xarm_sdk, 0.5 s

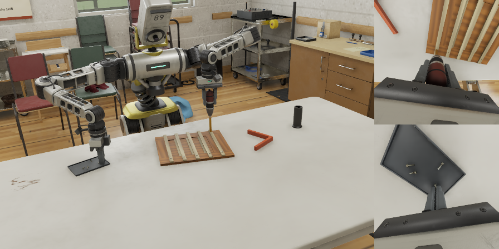R 362 -358 15, 0 0 -100, -91 41 0, 2. L 323 165 166, 1 0 -100, -26 -97 0, 36. Base. Camera 1744 -518 734, -85 34 -39, 39 92 -5
right.set_servo_cartesian([362.5, -357.5, 15.2, 179.9, -0.2, -114.2])
right.set_gripper_position(13)
left.set_servo_cartesian([323.0, 164.5, 165.8, -179.9, -0.3, -14.8])
left.set_gripper_position(278)
base.move(0.0, 0.0, 0.0)

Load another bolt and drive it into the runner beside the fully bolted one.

right.set_servo_cartesian([363.1, -345.1, 41.3, 179.7, 2.2, -103.3])
right.set_gripper_position(0)
left.set_servo_cartesian([323.1, 165.1, 162.7, -179.7, -0.6, -15.0])
left.set_gripper_position(0)
base.move(-0.1, 0.0, 0.0)
